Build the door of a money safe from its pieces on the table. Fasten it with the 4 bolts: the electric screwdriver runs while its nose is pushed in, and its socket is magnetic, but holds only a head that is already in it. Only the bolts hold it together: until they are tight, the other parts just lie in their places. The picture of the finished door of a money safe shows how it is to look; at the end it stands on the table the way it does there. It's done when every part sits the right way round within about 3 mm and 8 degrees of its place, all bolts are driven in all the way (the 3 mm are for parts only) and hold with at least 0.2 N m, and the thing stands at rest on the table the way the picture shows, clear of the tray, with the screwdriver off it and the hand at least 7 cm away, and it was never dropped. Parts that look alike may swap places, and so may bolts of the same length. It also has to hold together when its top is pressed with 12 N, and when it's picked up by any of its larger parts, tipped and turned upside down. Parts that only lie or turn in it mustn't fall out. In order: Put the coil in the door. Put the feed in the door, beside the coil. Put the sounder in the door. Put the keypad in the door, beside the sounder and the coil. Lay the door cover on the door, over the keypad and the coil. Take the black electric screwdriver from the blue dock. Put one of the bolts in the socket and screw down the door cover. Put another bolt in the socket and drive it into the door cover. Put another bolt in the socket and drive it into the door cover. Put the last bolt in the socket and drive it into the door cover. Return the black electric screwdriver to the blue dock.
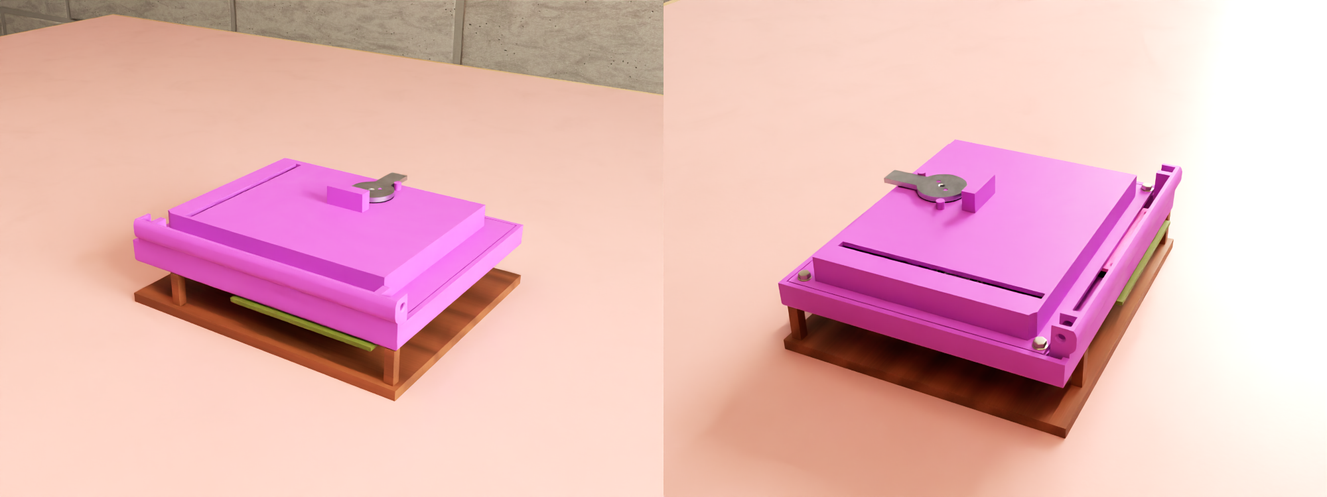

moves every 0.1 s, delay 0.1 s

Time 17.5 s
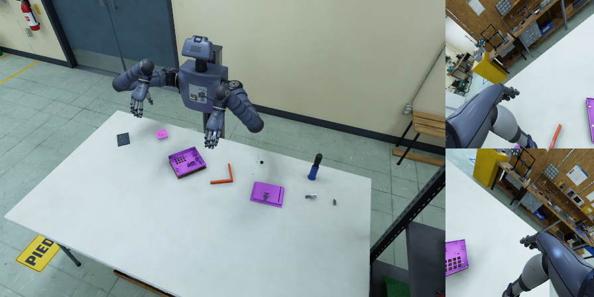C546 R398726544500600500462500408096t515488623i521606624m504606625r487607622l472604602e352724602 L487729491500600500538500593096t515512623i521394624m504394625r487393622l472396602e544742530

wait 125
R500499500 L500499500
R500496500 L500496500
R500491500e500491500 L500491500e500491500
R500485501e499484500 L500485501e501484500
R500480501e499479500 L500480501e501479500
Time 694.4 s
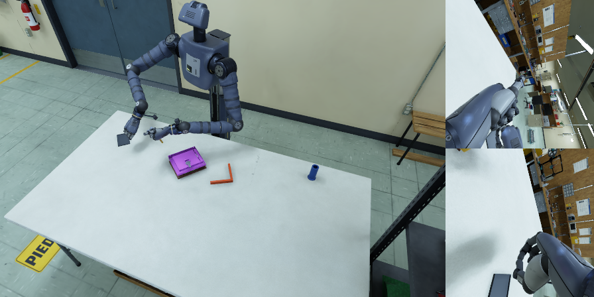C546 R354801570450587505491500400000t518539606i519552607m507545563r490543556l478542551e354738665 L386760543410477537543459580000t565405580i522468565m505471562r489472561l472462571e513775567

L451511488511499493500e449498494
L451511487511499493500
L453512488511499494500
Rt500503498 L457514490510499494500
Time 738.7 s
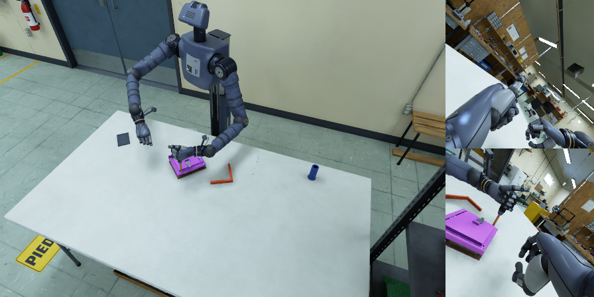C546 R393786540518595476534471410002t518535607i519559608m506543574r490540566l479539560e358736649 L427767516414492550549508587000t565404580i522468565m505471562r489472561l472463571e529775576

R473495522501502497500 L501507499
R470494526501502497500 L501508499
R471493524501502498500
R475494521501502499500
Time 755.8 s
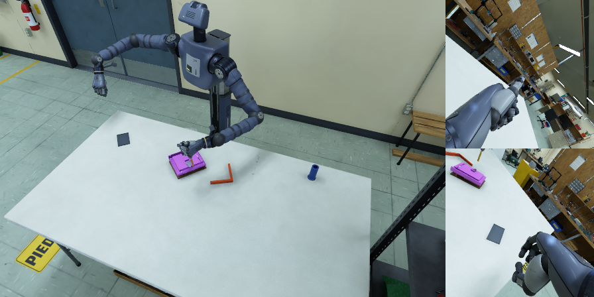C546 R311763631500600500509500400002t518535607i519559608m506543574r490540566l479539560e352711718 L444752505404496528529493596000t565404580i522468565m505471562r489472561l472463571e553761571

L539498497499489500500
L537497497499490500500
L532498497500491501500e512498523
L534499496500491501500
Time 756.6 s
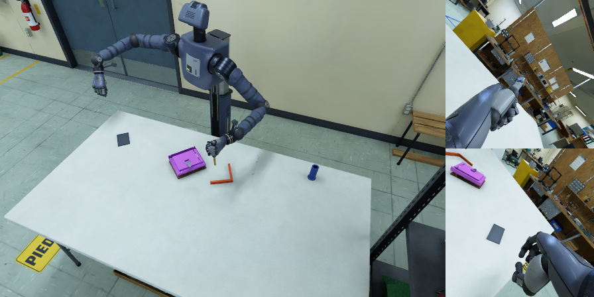C546 R311763631500600500509500400002t518535607i519559608m506543574r490540566l479539560e352711718 L476750500400495498498495600000t565404580i522468565m505471562r489472561l472463571e562760595

L535498496499490500500e503499521
L537498496499490500500
L539498497499490500500
L536498497499490500500
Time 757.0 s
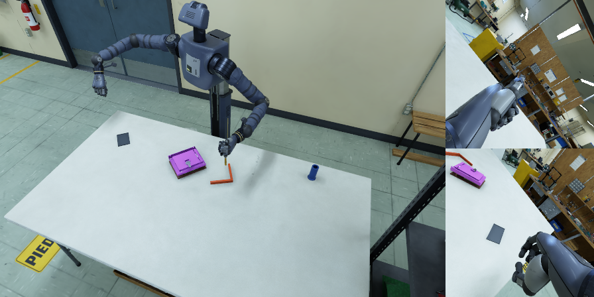C546 R311763631500600500509500400002t518535607i519559608m506543574r490540566l479539560e352711718 L490750498401494485485496599000t565404580i522468565m505471562r489472561l472463571e563760602

L532499497499491500500
L536498497499490500500e500498516
L543496497499488500500
L549496497499487500500
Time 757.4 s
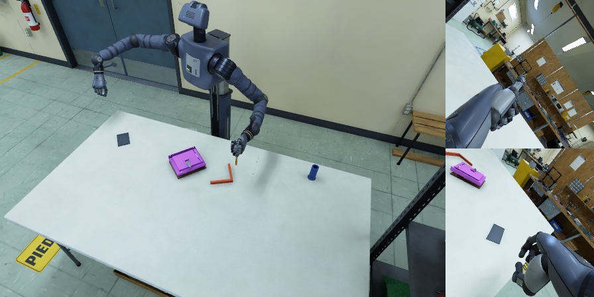C546 R311763631500600500509500400002t518535607i519559608m506543574r490540566l479539560e352711718 L507749495405494470470498595000t565404580i522468565m505471562r489472561l472463571e562761610

L551497497499486500500
L551498497499486499500
L551498497499486499500
L551497497499486500500
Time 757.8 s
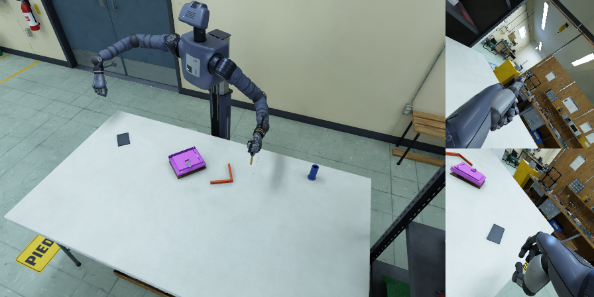C546 R311763631500600500509500400002t518535607i519559608m506543574r490540566l479539560e352711718 L529748493413493451451500587000t565404580i522468565m505471562r489472561l472463571e561761617

L551497496499486500500e501498504
L551498497499486499500
L551498498499486499500
L551497498499486500500
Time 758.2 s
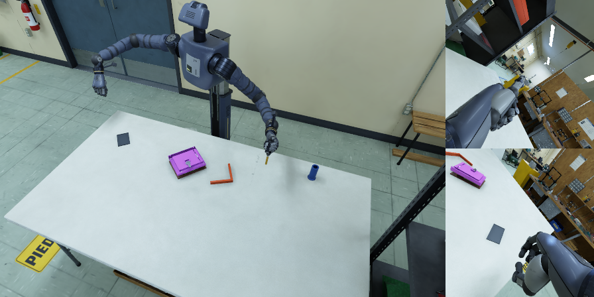C546 R311763631500600500509500400002t518535607i519559608m506543574r490540566l479539560e352711718 L553747491425493434434501575000t565404580i522468565m505471562r489472561l472463571e560761619

L551496498499486500500
L551496497499486499500
L551496497500486499500
L551496496500486499500
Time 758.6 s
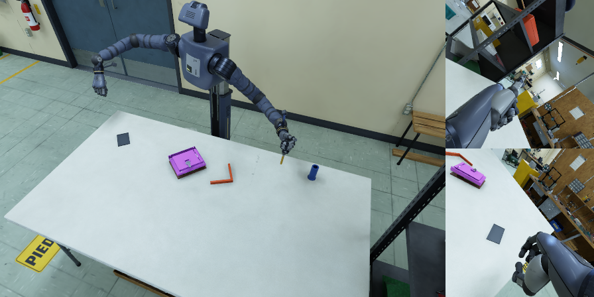C546 R311763631500600500509500400002t518535607i519559608m506543574r490540566l479539560e352711718 L576746489441491420420503559000t565404580i522468565m505471562r489472561l472463571e560762617

L551495496499486499500
L550496497499486499500
L550497498500486499500
L550498498500486499500
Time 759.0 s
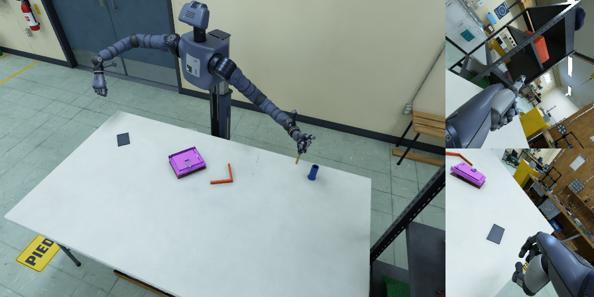C546 R311763631500600500509500400002t518535607i519559608m506543574r490540566l479539560e352711718 L599744487458491410409504542000t565404580i522468565m505471562r489472561l472463571e561761611

L550498498500486499500
L547500499500487499500e506494482
L542502500500488499500
L530506500500491499500
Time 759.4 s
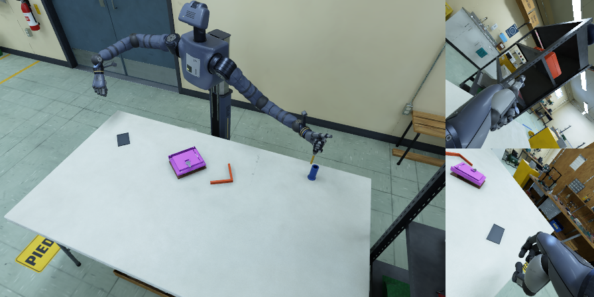C546 R311762631500600500509500400002t518535607i519559608m506543574r490540566l479539560e352710718 L621744486476490403403506524000t565404580i522468565m505471562r489472561l472463571e563760603

L515510500500495499500
L505508499
L501502499501499500500
L500499500
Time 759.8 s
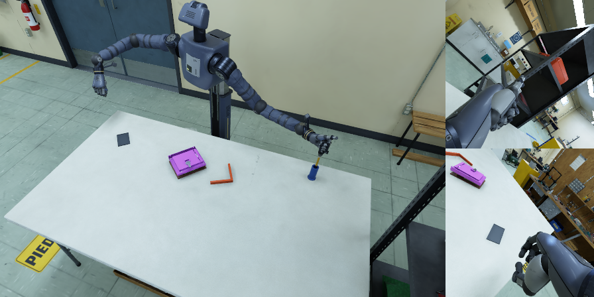C546 R311763631500600500509500400002t518535607i519559608m506543574r490540566l479539560e352710718 L628747485482490402402507517000t565404580i522468565m505471562r489472561l472463571e559763596

hold
hold
L499499500501500500500
hold
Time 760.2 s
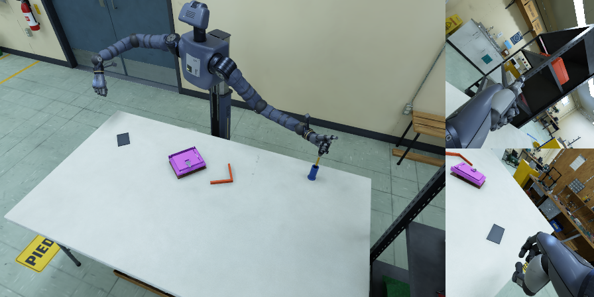C546 R311763631500600500509500400002t518535607i519559608m506543574r490540566l479539560e352710718 L627747485482491402402506517000t565404580i522468565m505471562r489472561l472463571e560762596

hold
hold
hold
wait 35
L500501501
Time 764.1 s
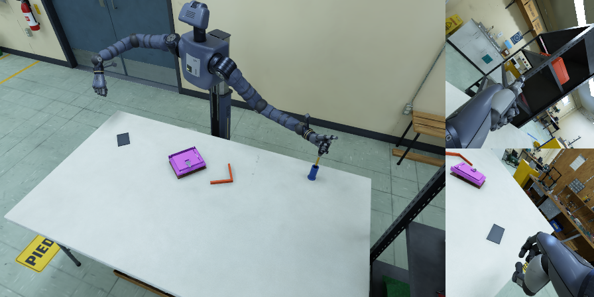C546 R311763631500600500509500400002t518535607i519559608m506543574r490540566l479539560e352710718 L627747485482491402402506517000t565404580i522468565m505471562r489472561l472463571e560762597

L502505503501500500500
L503510505
L503514505
L502519503501499500500
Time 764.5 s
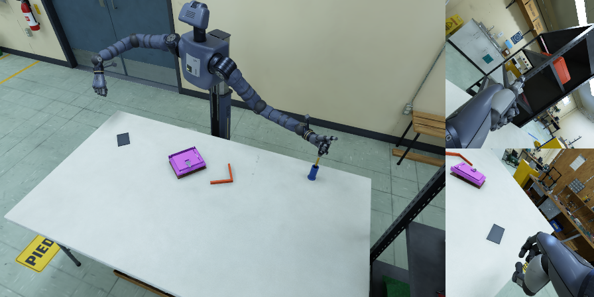C546 R311763631500600500509500400002t518535607i519559608m506543574r490540566l479539560e352710718 L629751487482491402402506517000t565404580i522468565m505471562r489472561l472463571e558764595

L501522502
L500525501
L501526500
L501525500
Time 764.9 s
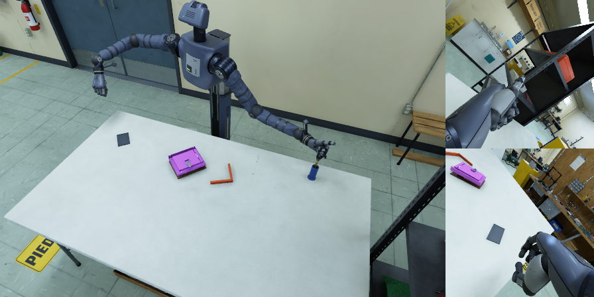C546 R311763631500600500509500400002t518535607i519559608m506543574r490540566l479539560e352710718 L629762487483491402401506516000t565404580i522468565m505471562r489472561l472463571e551768588

L501525501
L500522501
L499517500
L499512500
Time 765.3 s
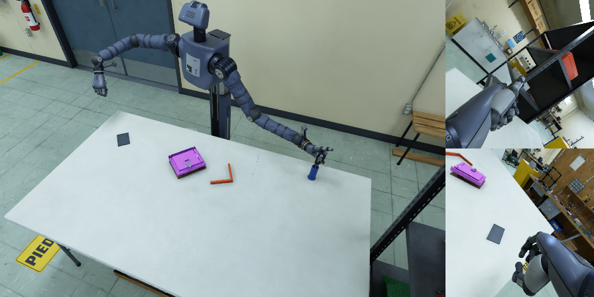C546 R311763631500600500509500400002t518535607i519559608m506543574r490540566l479539560e352710718 L629771488483491402402506516000t565404580i522468565m505471562r489472561l472463571e549768584

L500509500
L500507500
hold
L500507500
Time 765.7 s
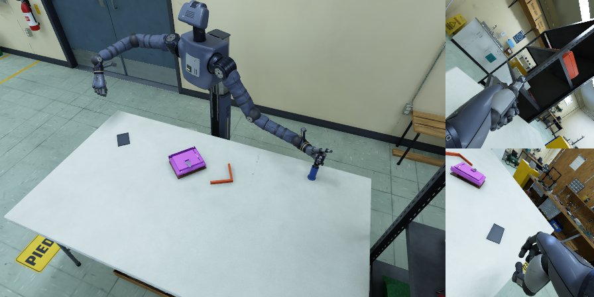C546 R310763631500600500509500400002t518535607i519559608m506543574r490540566l479539560e352710718 L629773487483492402402507516000t565404580i522468565m505471562r489472561l472463571e548768581

hold
hold
hold
L501507501499500502500i500498499m500497498r500498500l500499500
Li499490518m500490521r500490521l499492508
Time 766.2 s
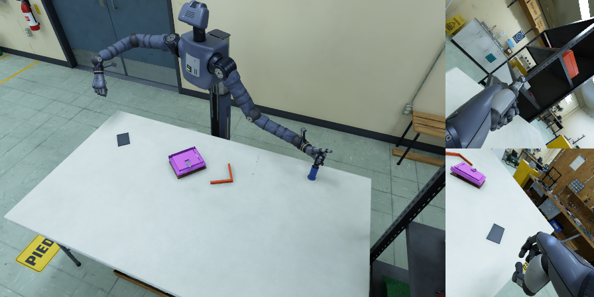C546 R310763631500600500509500400002t518535607i519559608m506543574r490540566l479539560e352710718 L629773487483493402402507516000t565404580i522468565m505471562r489472561l472462571e548768582

Li500469535m500469541r499469539l498480517
Li501458533m500449543r498457538l497472517
Li502461519m500454526r498460522l497480510
Li501481506m500474509r499478507l498491504
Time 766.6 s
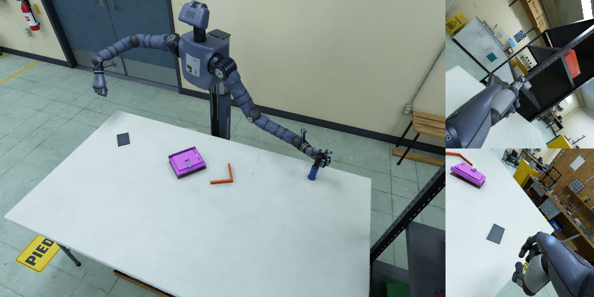C546 R311763630500600500509500400002t518535607i519559608m506543574r490540566l479539560e352710718 L629776487483492402401506516000t564404580i523427603m505425609r488431604l469436590e548768581

Li500492502m500491502r499490502l499495501
Lr500497501l499497500
hold
hold
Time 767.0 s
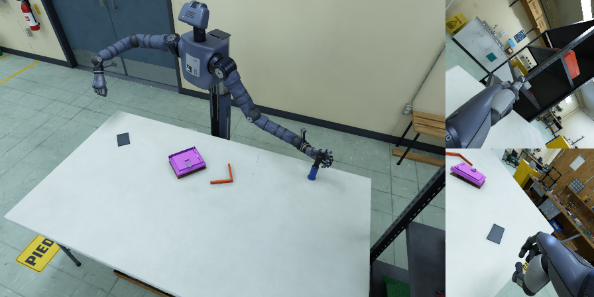C546 R311763631500600500509500400002t518535607i519559608m506543574r490540566l479539560e352710718 L629775488483492402401506516000t564404580i523420605m505416611r487422606l468432591e548768581

hold
hold
hold
hold
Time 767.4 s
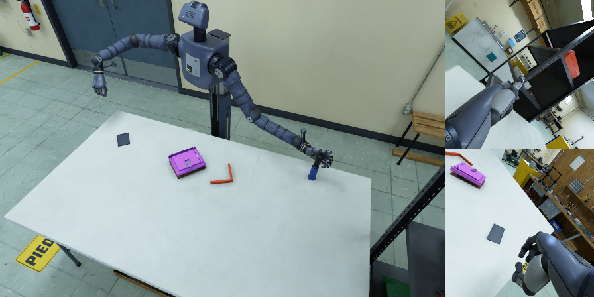C546 R311763631500600500509500400002t518535607i519559608m506543574r490540566l479539560e352710718 L629775488483491402401506516000t564404580i523419605m505416611r487422606l468431591e548768581

L501500501
L503501506
L504501511499500500500
L505501513
L506501515500501499500
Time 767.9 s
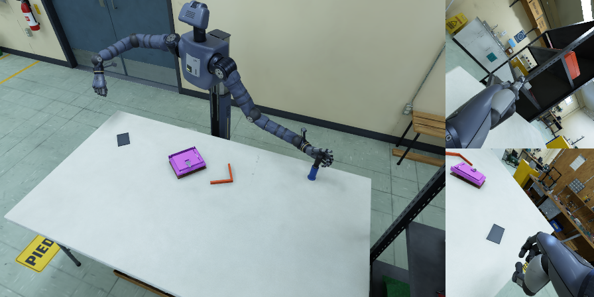C546 R311763631500600500509500400002t518535607i519559608m506543574r490540566l479539560e352710718 L630775490483491402401506516000t564404580i523419605m505416611r487422606l468431591e548768582

L507502518
L507503521
L507502525
L507501529
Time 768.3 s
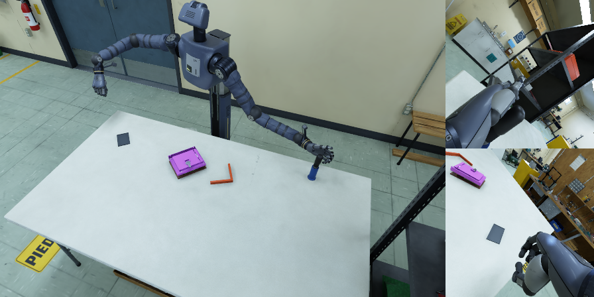C546 R311763631500600500509500400002t518535607i519559608m506543574r490540566l479539560e352710718 L633776498482491402402506517000t564404580i523419605m505416611r487422606l468431591e550768587

L507502537
L507503542499500500500
L507504543
L506504538e500502525
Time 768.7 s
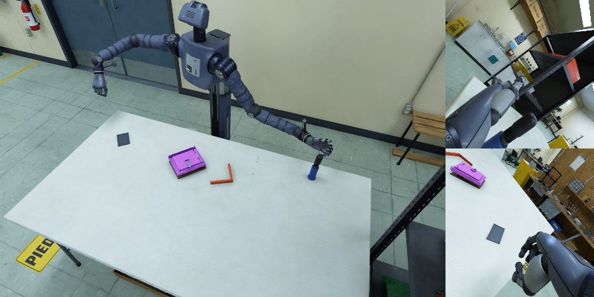C546 R311763631500600500509500400002t518535607i519559608m506543574r490540566l479539560e352710718 L637778515483491402402506517000t564404580i523419605m505416611r487422606l468431591e550770599

L504503528
L503501517500500500500
L502500508
hold
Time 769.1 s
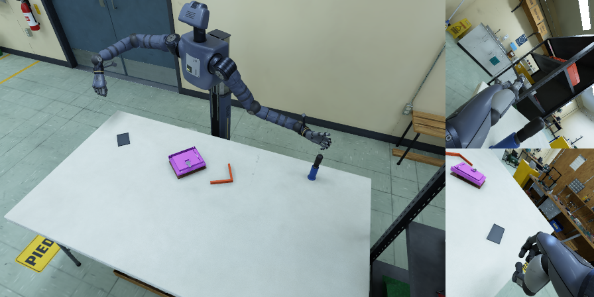C546 R311763631500600500509500400002t518535607i519559608m506543574r490540566l479539560e352711718 L639778526483491402402507517000t564404580i523419605m505416611r487422606l468431591e551770605

hold
hold
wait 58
Rt500493501i499507500
Rt499485500i498515500
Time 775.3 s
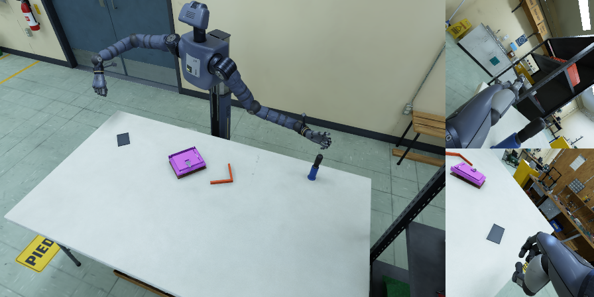C546 R311763631500600500509500400002t518535607i519559608m506543574r490540566l479539560e352711718 L638778526483491402402507517000t564404580i523419605m505416611r487422606l468431591e551770604

Rt498480505i497522507
Rt497483512i497524517
Rt499478516i499525515
Rt500474511i500519507
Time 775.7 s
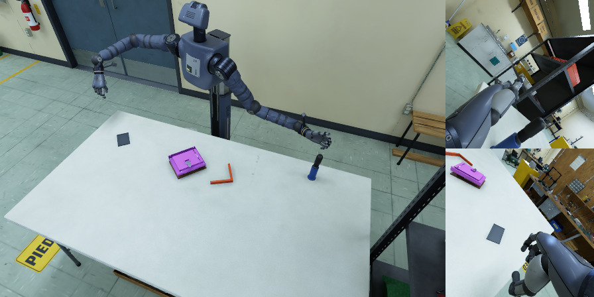C546 R311763631500600500509500400038t515512616i515589622m506543574r490540566l479539560e352711718 L638778526483491402402507517000t564404580i523419605m505416611r487422606l468431591e551770604

Rt501479503i501511500
Rt500489499i500506498
hold
hold
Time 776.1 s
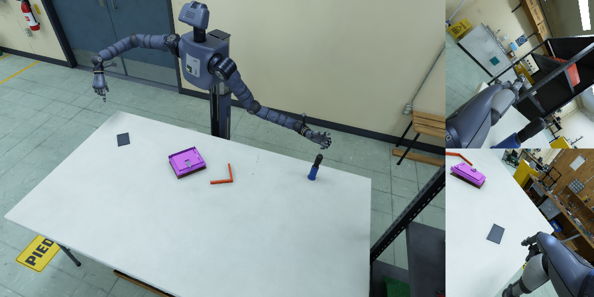C546 R311763631500600500509500400068t516489623i515602625m506543574r490540566l479539560e352711718 L638778526483491402402507517000t564404580i523419605m505416611r487422606l468431591e551770604

Ri500504499
hold
hold
hold
hold
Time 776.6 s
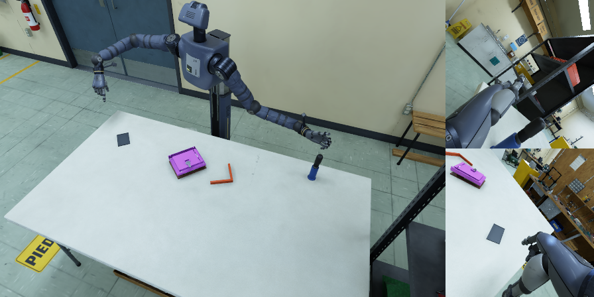C546 R311763631500600500509500400071t515488623i515605624m506543574r490540566l479539560e352711718 L638778526483491402402507517000t564404580i523419605m505416611r487422606l468431591e551770604

hold
hold
hold
hold
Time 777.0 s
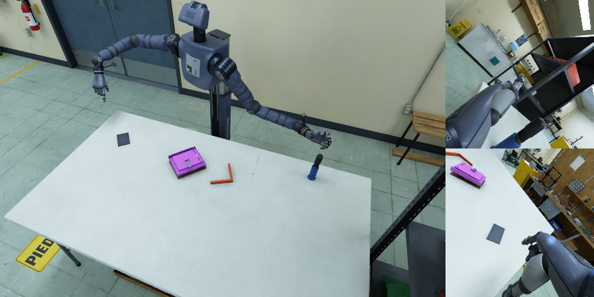C546 R311763631500600500509500400071t515488623i515606624m506543574r490540566l479539560e352711718 L638778526483491402402507517000t564404580i523419605m505416611r487422606l468431591e551770604

hold
hold
hold
hold
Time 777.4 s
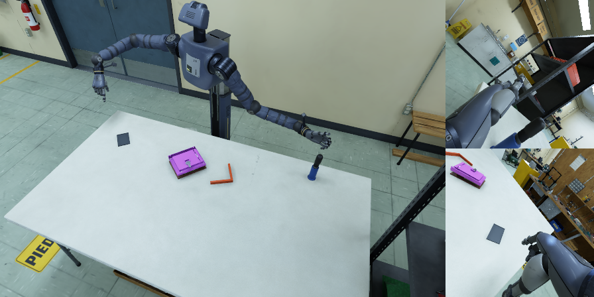C546 R311763631500600500509500400071t515488623i515606624m506543574r490540566l479539560e352711718 L638778526483491402402507517000t564404580i523419605m505416611r487422606l468431591e551770604

done
